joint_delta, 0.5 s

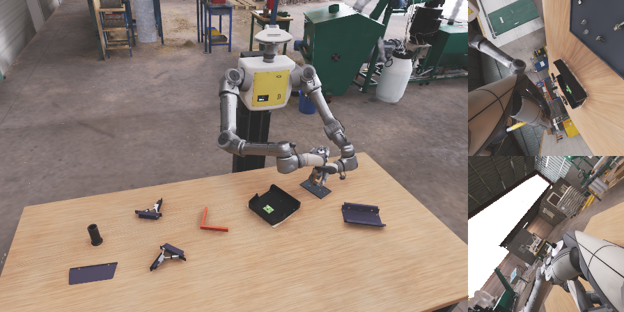R joints 50 24 -29 79 125 -55 23, 651 77 1083, -62 78 4, 78 62 3, 0, tips 22 61 117, 21 38 77, 6 37 76, -10 33 71. L joints 32 25 -19 86 105 -65 -146, 690 41 891, 65 -72 -24, 73 68 -3, 0, tips 19 -47 122, 20 -56 123, 7 -48 71, -11 -46 63. Torso joints 732. Base. Camera 1674 -729 1892, -77 26 -58, 29 95 4

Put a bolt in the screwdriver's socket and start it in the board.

R383618501665449670546500t502510495i501511483m500511484r499512486 L499557462557474510634500t499508500i499493500m500502505r500502507 T499 B500500500
